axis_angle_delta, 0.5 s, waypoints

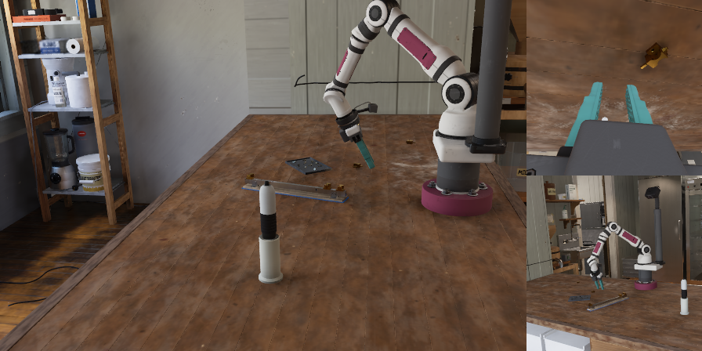R 220 -265 29, -44 -12 -89, 10 -99 8, 28. Camera 206 1356 516, 20 -93 -31, -98 -20 -4

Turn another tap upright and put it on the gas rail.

position: 3.5 -2.3 0.8; rotation: 0.01 -0.63 -0.77 33.3
